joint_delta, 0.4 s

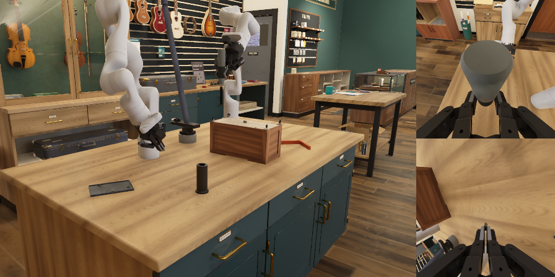R joints -64 37 -18 105 -12 69 44, 319 -496 136, -5 59 -81, -18 -80 -57, 3. L joints 64 21 27 84 -55 49 -112, 407 -220 406, 10 -75 -66, -99 -14 0, 30. Camera 1226 -1304 464, -62 75 -24, 77 64 1

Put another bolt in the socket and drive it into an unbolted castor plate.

R472537432481486544625501 L498500500499499502501470
